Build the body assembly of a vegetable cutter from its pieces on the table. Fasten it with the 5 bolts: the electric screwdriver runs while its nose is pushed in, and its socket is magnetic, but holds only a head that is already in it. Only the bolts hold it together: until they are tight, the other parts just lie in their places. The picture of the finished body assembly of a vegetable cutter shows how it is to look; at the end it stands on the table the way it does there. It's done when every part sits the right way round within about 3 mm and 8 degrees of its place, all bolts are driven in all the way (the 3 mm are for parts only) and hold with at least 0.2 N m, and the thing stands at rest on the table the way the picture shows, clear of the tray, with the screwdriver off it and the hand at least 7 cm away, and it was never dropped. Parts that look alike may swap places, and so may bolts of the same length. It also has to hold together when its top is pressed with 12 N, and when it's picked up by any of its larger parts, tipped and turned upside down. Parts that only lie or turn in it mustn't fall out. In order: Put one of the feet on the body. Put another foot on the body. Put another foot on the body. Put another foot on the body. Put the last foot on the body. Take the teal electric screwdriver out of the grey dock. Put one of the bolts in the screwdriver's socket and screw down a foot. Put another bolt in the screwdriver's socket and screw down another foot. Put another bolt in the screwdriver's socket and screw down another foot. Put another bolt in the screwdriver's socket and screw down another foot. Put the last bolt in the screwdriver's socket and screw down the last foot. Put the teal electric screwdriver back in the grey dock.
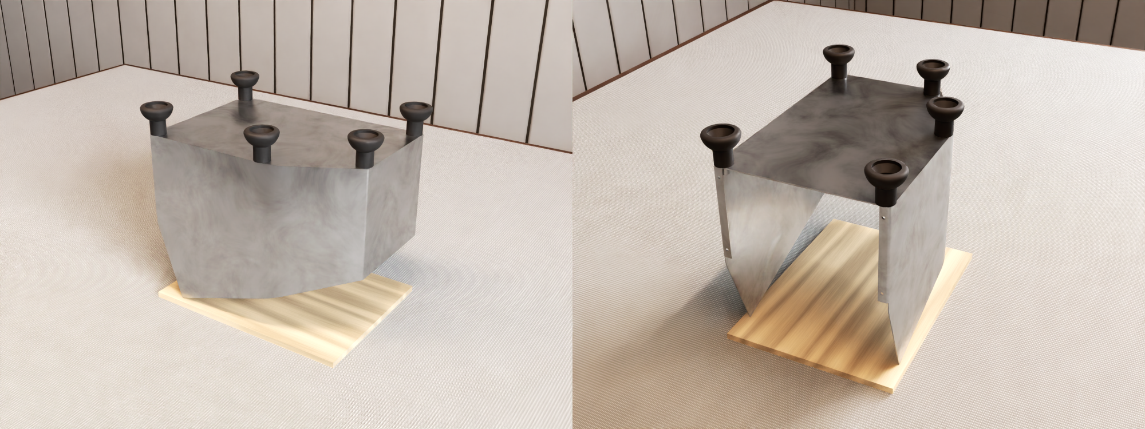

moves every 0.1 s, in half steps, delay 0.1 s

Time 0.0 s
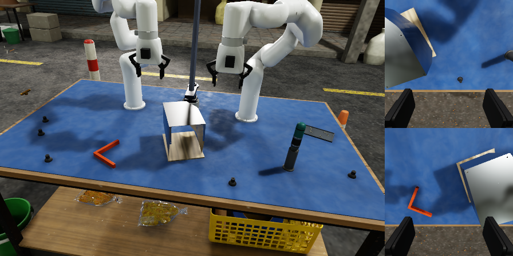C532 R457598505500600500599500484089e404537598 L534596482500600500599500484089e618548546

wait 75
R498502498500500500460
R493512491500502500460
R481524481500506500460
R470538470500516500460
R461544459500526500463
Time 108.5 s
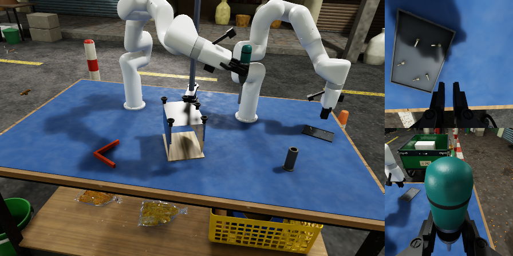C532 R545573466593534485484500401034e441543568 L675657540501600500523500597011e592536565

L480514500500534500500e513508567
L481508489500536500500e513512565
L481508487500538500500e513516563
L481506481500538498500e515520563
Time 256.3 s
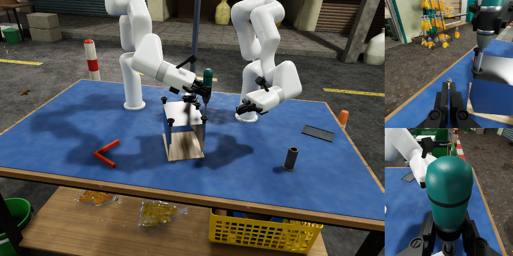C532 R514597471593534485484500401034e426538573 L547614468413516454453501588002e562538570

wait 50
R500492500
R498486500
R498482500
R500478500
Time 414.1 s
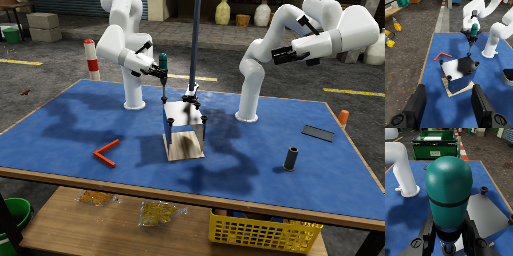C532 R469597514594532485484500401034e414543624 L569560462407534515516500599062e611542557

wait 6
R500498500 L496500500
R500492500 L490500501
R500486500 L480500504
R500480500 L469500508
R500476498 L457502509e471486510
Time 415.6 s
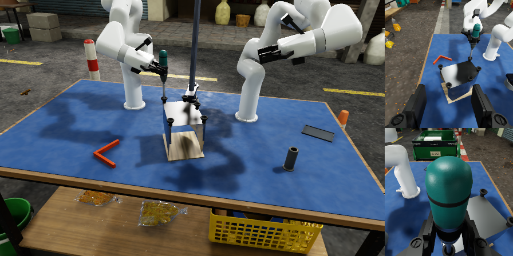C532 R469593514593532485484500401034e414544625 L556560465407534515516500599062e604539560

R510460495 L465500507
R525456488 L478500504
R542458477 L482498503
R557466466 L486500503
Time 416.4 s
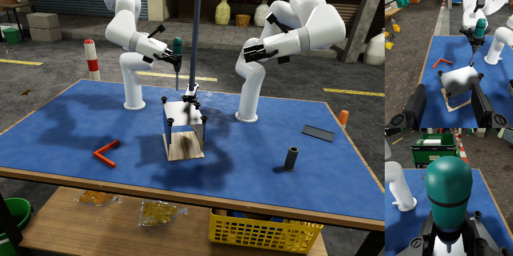C532 R487578503593533486485500401034e415539615 L545560466407534515516500599062e604539563

R589486442 L498500500
R589488440 L496502502
R591490441 L496500502
R593492443
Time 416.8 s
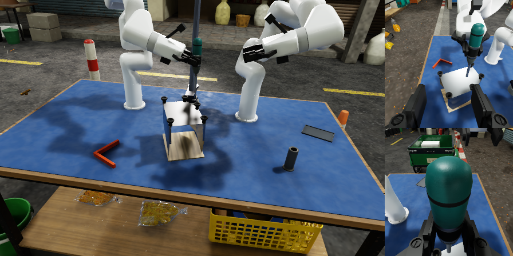C532 R506575490593533486485501401034e419536598 L545560466407534515516500599062e604539563

R593494443
R590496445
R589498442
R580500446
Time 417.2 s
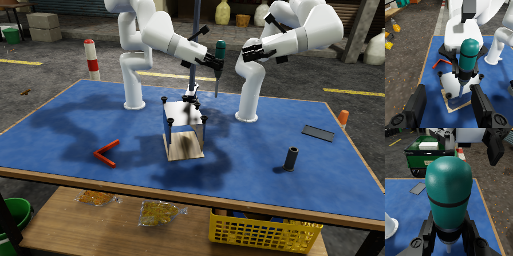C532 R526574478594533486485501401034e424536579 L544560466407534515516500599062e604539563

R563498459
R546496471
R528496480
R517498487
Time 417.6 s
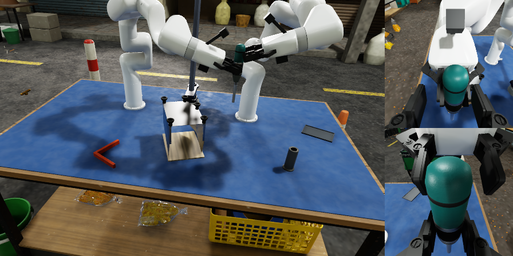C532 R541574469594532486485501401034e430541565 L544560466407534515516500599062e604539563

R509496493
R506498496
R506498496
R506498496
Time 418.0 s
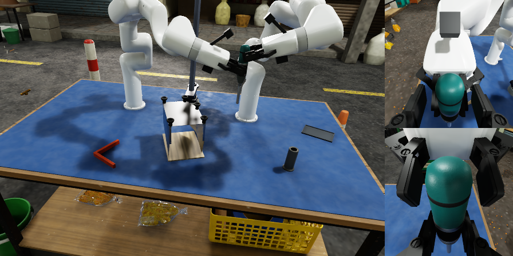C532 R543573467594532485484500401034e432542563 L544560466407534515516500599062e604539563

hold
hold
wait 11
L500500500500500500460
L500500500500500500460
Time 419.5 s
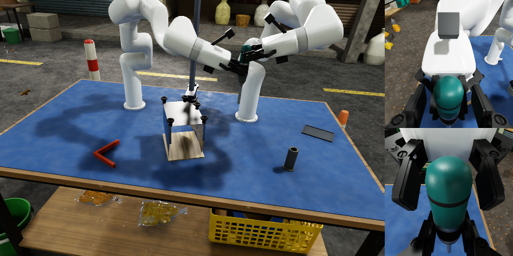C532 R544573466593532485484500401034e432542562 L544560466407534515516500599062e604539563

L500500500500500500460
hold
L500500500500500500460
L500500500500500500460
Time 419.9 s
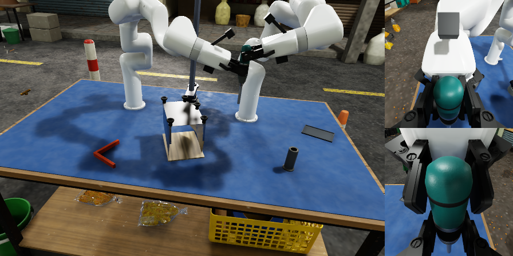C532 R544573466593532485484500401034e432542562 L544560466407534515516500599040e604539563

L500500500500500500465
hold
hold
hold
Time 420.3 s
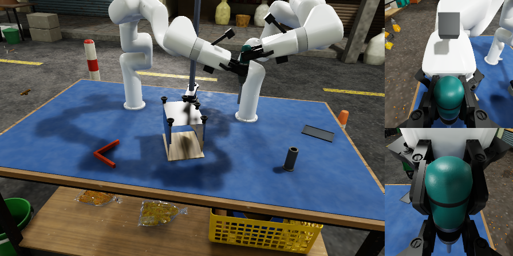C532 R544573466593532485484500401034e432542562 L544560466407534515515500599034e604539563

R500500500500500500526
hold
hold
hold
hold
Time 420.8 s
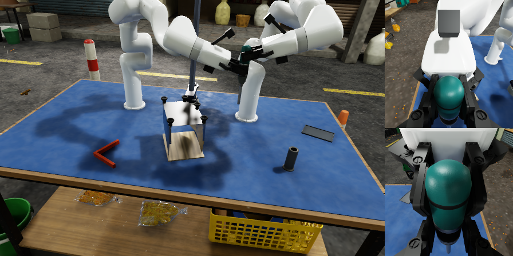C532 R544573466594532485484500401041e432542562 L544561467407534515516500599034e604539563

hold
hold
L500498500
R498500500 L502498500
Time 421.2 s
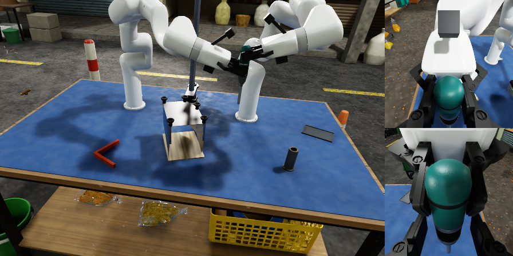C532 R544573466594532485484500401060e432542562 L544560466407534515516500599034e604539563

R492500499 L514498497
R484500501 L531498494
R476500502 L553504492500496500500
R467500506 L571510489500494500500
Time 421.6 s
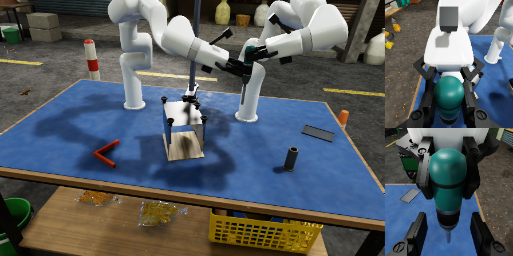C532 R542573467593532485484500401060e431542563 L549560466407534514515500599034e604539563

R456498505 L591520485500492500500
R449500506 L596532483500490500500
R445498508 L595540485500488500500
R445494508 L593542487500488500500
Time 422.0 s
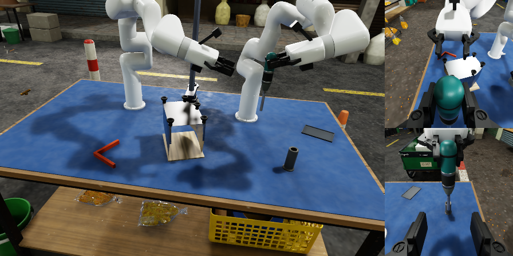C532 R532573468593532485484500401060e428539568 L568566462406534507508500600034e606540561

R449496508 L591544487500490498500e537516493
R457498507 L589548487500490498500
R464498505 L585554488500488500500
R469498506 L583560490500488502500
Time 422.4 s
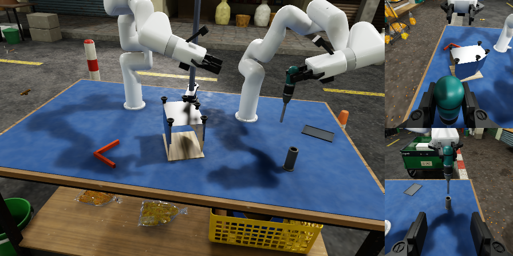C532 R522572470593532485484500401060e425537574 L589577460406535500500500600034e615544560

R478498504 L571568489500488502500e538524497
R486498503 L561574491500488500500
R492500501 L541584493500492500500
L524590498500494500500e527522494
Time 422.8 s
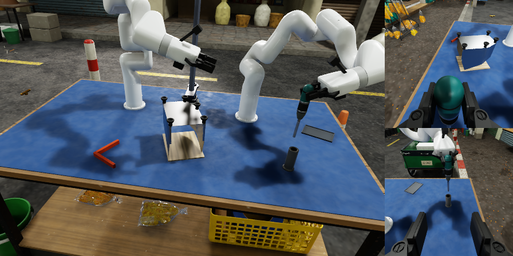C532 R517572471593532485484500401060e423537577 L604593458406534492491500600034e624549559

L506592498
L500590498
R500500500 L498580500e521522488
L498562498
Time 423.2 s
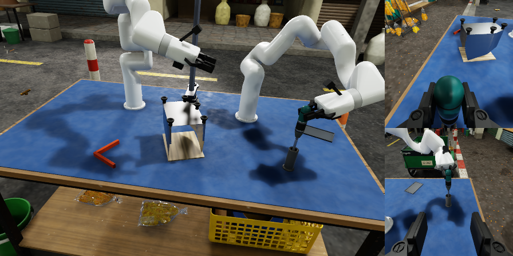C532 R517572471593532485484500401060e423537577 L605613457406533490490500599034e631555558

L500546498
L500536502
L502526502
L500520502
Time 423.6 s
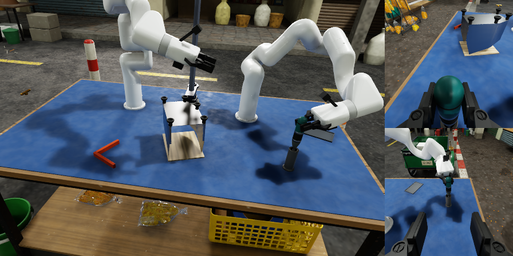C532 R517572471593532485484500401060e423537577 L605623457406534490490500599034e634559556

L502516500
L500512498
L500508498e498500494
L500506500
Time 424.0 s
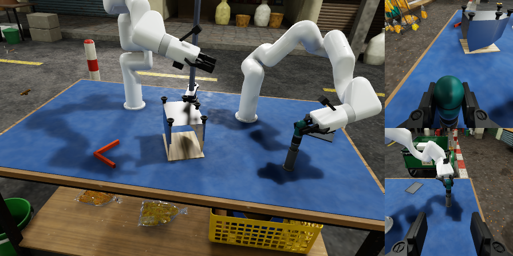C532 R517572471593532485484500401060e423537577 L605627457406534490490500599034e635560555

L502504500
L502504500
L502502500
L500502500
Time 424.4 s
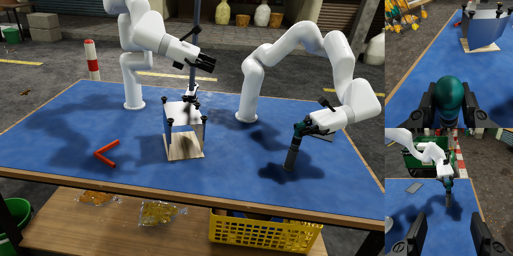C532 R517572471593532485484500401060e423537577 L605628457406534490490500599034e635560555

L500502500
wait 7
L500500500500500502526
hold
hold
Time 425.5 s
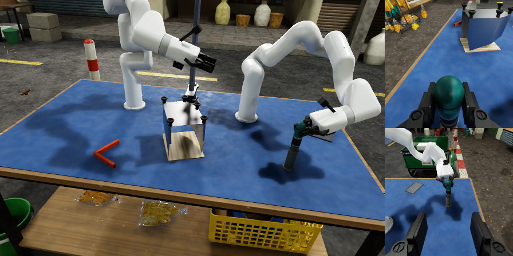C532 R517572471593532485484500401060e423537577 L606628457406534490489500599034e636561555

hold
hold
hold
L502500500
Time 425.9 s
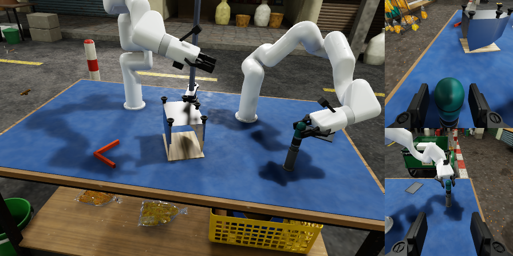C532 R517572471593532485484500401060e423537577 L605628457406533490490500599059e636561555

L510498503
L524494504
L544486505
L554480508
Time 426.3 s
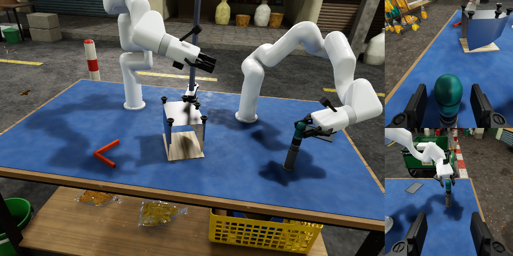C532 R517572471593532485484500401060e423537577 L608628457406533490489500599060e636561555

L558478508e506508500
L552478508
L540478505
L526488504
